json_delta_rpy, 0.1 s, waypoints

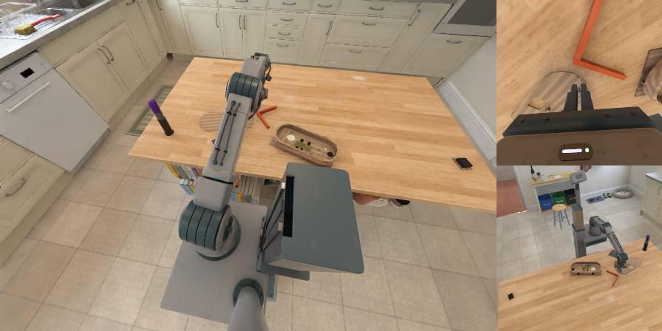R 30 -647 64, 6 23 -97, -89 46 5, 6. Base. Head -80 58. Camera -65 81 667, 9 -52 -85, -99 -17 0

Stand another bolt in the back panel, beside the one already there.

{"arm": {"position": {"x": 0.7, "y": 1.1, "z": -7.9}, "rotation": {"roll": 0.3, "pitch": -0.2, "yaw": 0.2}, "grip": 0.00}, "base": {"forward": -0.1, "left": 0.0, "turn_left": 0.0}, "head": {"pan": 0.1, "tilt": 0.0}}
